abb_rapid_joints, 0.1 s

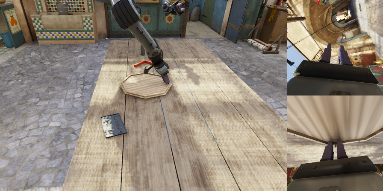R joints 48 56 -108 106 -9 -35 80, 372 -220 31, 39 20 -90, -50 87 -2, 16. L joints 75 70 -122 111 40 45 128, 426 166 411, 20 -96 21, 61 -4 -79, 27. Torso joints 533. Base. Camera 389 -1292 595, -13 83 -54, 99 16 1
T_ROB_R: MoveAbsJ [48.2,55.7,-107.9,106.3,-9.1,-35.4,79.6], vmax, fine, tool0;
T_ROB_R: g_MoveTo 16.2;
T_ROB_L: MoveAbsJ [74.7,70.3,-121.9,110.9,40.0,45.5,127.6], vmax, fine, tool0;
T_ROB_L: g_MoveTo 26.5;
Set_torso [533.0];
Set_base [0.0,0.0,0.0];

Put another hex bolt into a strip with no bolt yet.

T_ROB_R: MoveAbsJ [44.1,56.5,-102.3,106.9,-10.7,-36.1,77.6], vmax, fine, tool0;
T_ROB_L: MoveAbsJ [74.6,70.3,-121.9,110.9,40.1,45.5,127.6], vmax, fine, tool0;
Set_base [0.1,-0.1,0.0];
